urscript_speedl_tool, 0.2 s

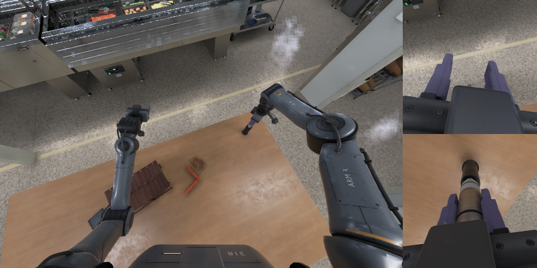R 330 765 397, -2 100 1, 60 1 80, 34. L -317 618 406, -11 56 82, 98 17 1, 50. Base. Head 0 68. Camera 947, 0 93 38, 100 0 0

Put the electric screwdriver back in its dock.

speedl(in_tool([-0.004, 0.002, 0.017, 0.00, 0.00, 0.00]), a=5) # right
rq_move(255) # right
speedl(in_tool([0.000, 0.000, 0.000, 0.00, 0.00, 0.00]), a=5) # left
rq_move(120) # left
set_base([0.000, 0.000, 0.00])
set_head([0.00, 0.00])
